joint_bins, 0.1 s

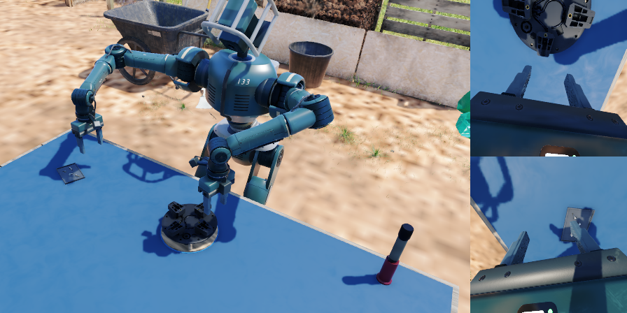R joints 99 75 -108 98 -89 80 -63, 428 -428 128, 0 1 -100, 100 -8 0, 74. L joints 116 33 -126 93 -68 68 -55, 497 182 172, 1 -1 -100, -97 25 -1, 60. Torso joints 361. Base. Camera 1268 615 980, -74 -36 -57, -48 87 7

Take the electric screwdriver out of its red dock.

127 121 122 109 133 123 111 172 128 144 132 134 121 135 121 139 128 128 128 128
